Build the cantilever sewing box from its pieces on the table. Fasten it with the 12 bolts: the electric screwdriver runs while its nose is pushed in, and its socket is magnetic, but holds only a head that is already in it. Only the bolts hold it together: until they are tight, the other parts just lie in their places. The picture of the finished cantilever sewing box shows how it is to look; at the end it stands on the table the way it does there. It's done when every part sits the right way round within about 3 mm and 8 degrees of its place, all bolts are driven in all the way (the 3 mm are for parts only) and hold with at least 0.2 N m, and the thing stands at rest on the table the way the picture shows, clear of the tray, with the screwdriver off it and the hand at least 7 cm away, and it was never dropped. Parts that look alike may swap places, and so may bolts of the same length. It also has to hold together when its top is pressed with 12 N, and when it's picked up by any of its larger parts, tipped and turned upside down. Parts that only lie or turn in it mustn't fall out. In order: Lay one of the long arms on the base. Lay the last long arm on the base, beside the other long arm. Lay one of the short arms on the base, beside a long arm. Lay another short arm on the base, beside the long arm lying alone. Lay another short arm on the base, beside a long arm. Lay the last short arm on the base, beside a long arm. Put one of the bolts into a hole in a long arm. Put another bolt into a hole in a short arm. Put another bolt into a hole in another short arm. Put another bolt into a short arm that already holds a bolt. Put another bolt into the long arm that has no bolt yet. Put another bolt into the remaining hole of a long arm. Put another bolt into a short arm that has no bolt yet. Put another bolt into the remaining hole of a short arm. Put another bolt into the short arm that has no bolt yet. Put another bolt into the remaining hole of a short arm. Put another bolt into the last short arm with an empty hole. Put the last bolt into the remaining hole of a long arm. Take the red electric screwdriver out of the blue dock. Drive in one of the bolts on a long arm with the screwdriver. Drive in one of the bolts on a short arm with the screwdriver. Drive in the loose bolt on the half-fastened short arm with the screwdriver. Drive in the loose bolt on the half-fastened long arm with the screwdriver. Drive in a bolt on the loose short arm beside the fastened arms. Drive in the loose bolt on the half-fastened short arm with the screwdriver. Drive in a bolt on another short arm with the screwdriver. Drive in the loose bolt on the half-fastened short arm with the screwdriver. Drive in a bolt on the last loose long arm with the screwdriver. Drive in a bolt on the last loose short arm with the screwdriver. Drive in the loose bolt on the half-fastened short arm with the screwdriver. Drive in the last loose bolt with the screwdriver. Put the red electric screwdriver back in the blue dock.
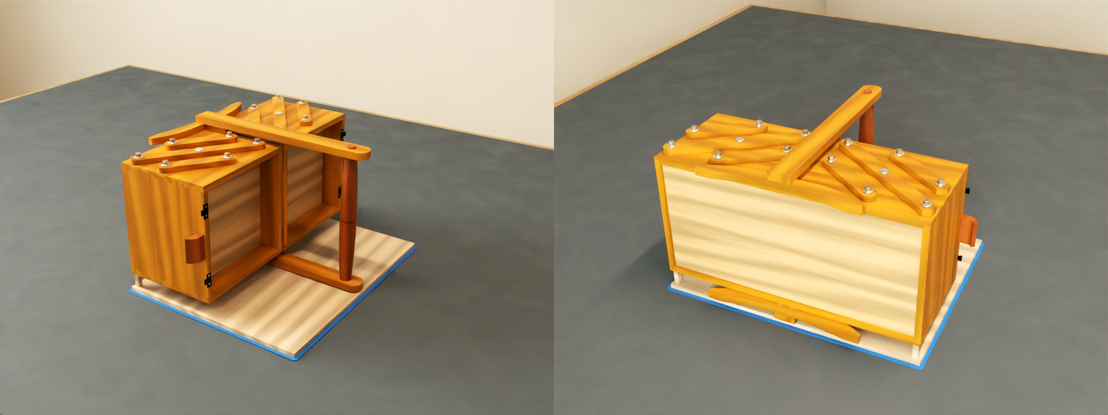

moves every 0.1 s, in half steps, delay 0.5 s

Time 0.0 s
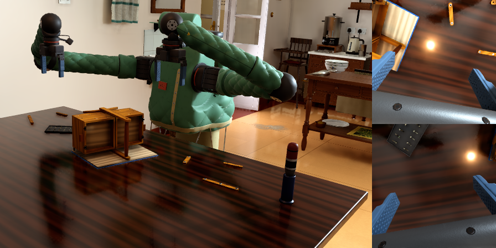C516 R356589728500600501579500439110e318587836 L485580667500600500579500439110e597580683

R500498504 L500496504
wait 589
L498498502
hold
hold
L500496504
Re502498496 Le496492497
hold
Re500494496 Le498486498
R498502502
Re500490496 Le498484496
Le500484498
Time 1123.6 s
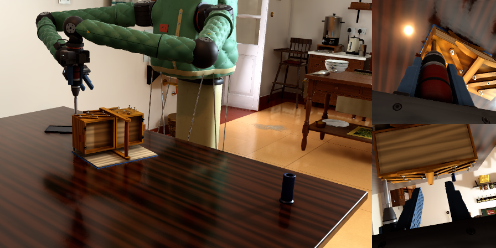C516 R395603728560556443569500573033e311541872 L392589682500600500561500579035e517549675

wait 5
L504502502
L504490502
L506476501
L519468510
L537460522e515486494
L548468530
L550480530
L539492525
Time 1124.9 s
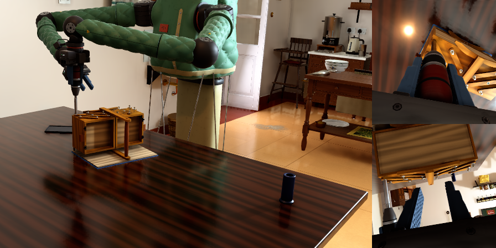C516 R395603728560556443569500573033e311541872 L392588682499600500561500579035e518549675

L528500519
L515500510
hold
hold
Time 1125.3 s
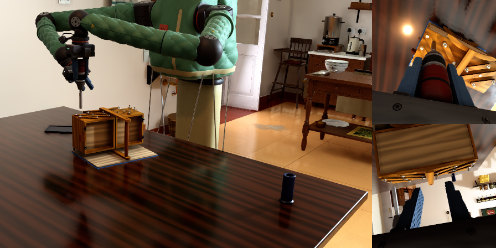C516 R395603728560556443569500573033e311542872 L398582685499600500561500579035e523546673

hold
hold
hold
hold
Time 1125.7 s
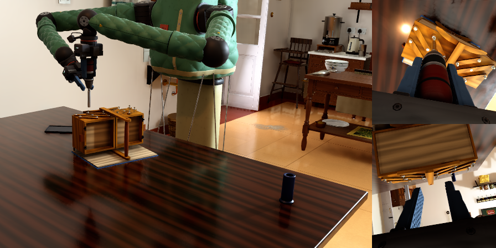C516 R395603728560556443569500573033e311542872 L404582689500600500561500579035e527547673

hold
hold
hold
hold
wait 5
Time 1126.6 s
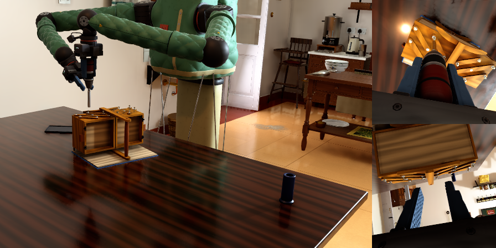C516 R395603728560556443569500573033e311542872 L404582689500600500561500579035e528547673

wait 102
L500500502
L495508505
L495512505
L500508502
L504504502
L504502502
L504502502
L504500502
hold
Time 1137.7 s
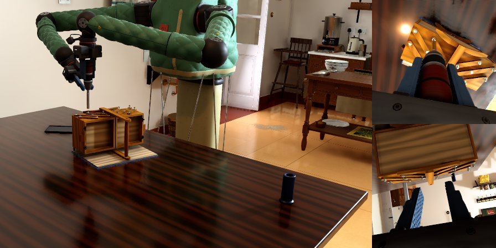C516 R395603728560556443569500573033e311542872 L402584690500600500561500579035e526548673

L500498502
hold
L500498500
L502498500
